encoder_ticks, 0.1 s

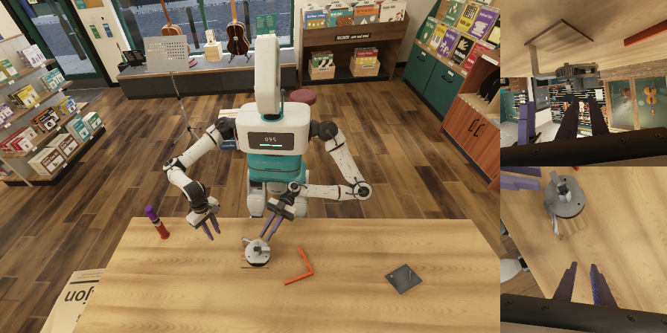R joints 68 42 -56 99 -102 102 -11, 495 -207 163, 7 12 -99, 87 -49 0, 29. L joints 33 36 -81 127 -37 -63 80, 469 8 150, 90 -39 -17, 39 92 -3, 19. Torso joints 335. Base. Camera 983 137 1038, -71 -21 -67, -19 98 -10
2821,2530,1411,3169,882,3213,1921,29,2425,2456,1131,3498,1624,1330,2958,19,335,0,0,2048

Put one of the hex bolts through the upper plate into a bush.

2892,2465,1320,3170,893,3208,2171,22,2482,2574,1160,3591,1801,1325,2931,19,334,0,0,2048
